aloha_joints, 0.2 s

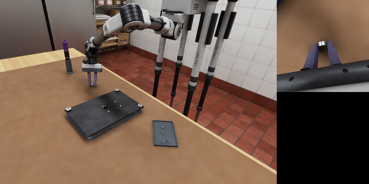R joints -11 108 121 107 97 75 35, 692 -189 22, 26 32 -91, 77 -64 -1, 22. Torso joints 612. Base. Camera 1101 641 529, -59 -61 -52, -74 67 6
[-0.194, 1.878, 2.120, 1.869, 1.690, 1.315, 0.608, 0.20, 0.612, 0.000, 0.000, 0.000]

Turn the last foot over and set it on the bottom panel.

[-0.090, 1.843, 2.164, 1.856, 1.797, 1.482, 0.487, 0.13, 0.612, 0.000, 0.000, 0.000]
